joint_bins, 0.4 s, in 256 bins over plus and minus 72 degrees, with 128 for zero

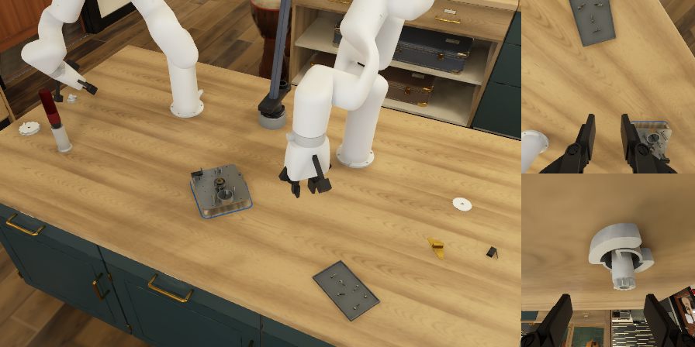R joints -46 27 -20 121 -25 58 -38, 141 -745 792, -59 10 -80, -17 -99 0, 89. L joints 24 -10 -18 131 -4 58 54, 468 291 964, 0 0 -100, 71 -70 0, 35. Camera 1240 533 1739, -67 -31 -68, -43 90 0

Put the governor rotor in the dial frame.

129 123 128 128 128 133 126 254 128 128 128 128 128 128 128 99
